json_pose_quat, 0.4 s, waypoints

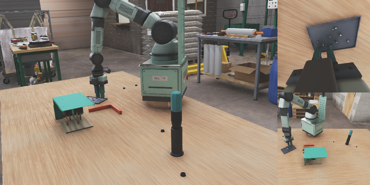R 391 -4 25, -1 0 -100, 99 -15 -1, 22. Camera -294 1335 479, 30 -91 -29, -95 -30 -5
{"arm": {"position": [0.391, -0.004, 0.025], "rotation": [0.001, -0.759, -0.651, 0.003], "gripper": 0.022}}

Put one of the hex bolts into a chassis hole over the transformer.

{"arm": {"rotation": [0.002, -0.759, -0.651, -0.001], "gripper": 0.018}}
